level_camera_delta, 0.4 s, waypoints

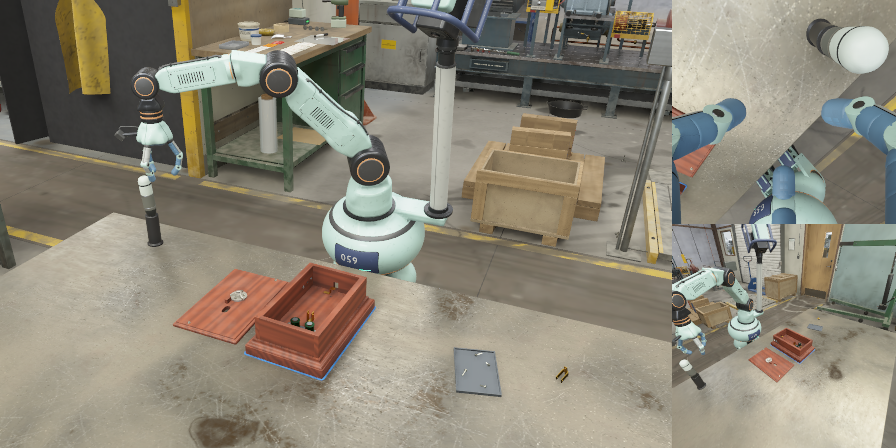R -489 648 1588, 2 100 -1, 29 0 96, 61, tips 0 -39 147, 33 19 147, -34 19 147. Base. Camera 907, 1 45 89, 100 -2 0

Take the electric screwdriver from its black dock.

R444496550501513501501t500500500i500500500m500500500 B500500500
